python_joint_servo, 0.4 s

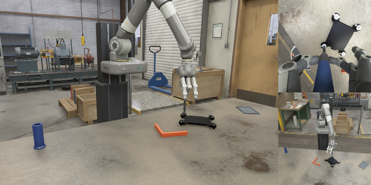R joints -25 30 2 118 -11 35 48, 480 216 154, 2 1 -100, 88 -47 1, 22, tips 0 -26 157, 30 94 176, 0 20 160, -30 94 176. Torso joints 804. Base. Camera 1335 -644 426, -83 52 -22, 53 85 0
arm.servo_j([-0.441, 0.524, 0.038, 2.067, -0.193, 0.619, 0.834])
arm.gripper.move(0.022)
arm.move_thumb(0.000, -0.026, 0.157)
arm.move_index(0.030, 0.094, 0.176)
arm.move_middle(0.000, 0.020, 0.160)
arm.move_ring(-0.030, 0.094, 0.176)
torso.move(0.804)
base.move(0.000, 0.000, 0.000)

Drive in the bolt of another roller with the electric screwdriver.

arm.servo_j([-0.443, 0.513, 0.037, 2.067, -0.197, 0.636, 0.831])
arm.gripper.move(0.008)
arm.move_thumb(0.000, -0.011, 0.150)
arm.move_middle(0.000, -0.005, 0.145)
